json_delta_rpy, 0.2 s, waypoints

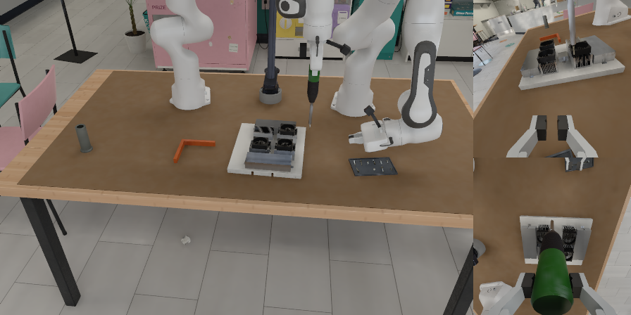R 392 169 332, 0 1 -100, 100 0 0, 37. L 451 315 99, -1 -97 -23, -97 6 -22, 11. Camera 1746 107 939, -80 -12 -59, -13 99 -3

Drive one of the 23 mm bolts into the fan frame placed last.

{"right": {"position": {"x": -44.3, "y": -79.1, "z": -2.8}, "rotation": {"roll": -0.5, "pitch": 0.3, "yaw": -0.5}, "grip": 0.34}, "left": {"position": {"x": 2.5, "y": 7.8, "z": -4.5}, "rotation": {"roll": 13.3, "pitch": -11.0, "yaw": -5.4}}}
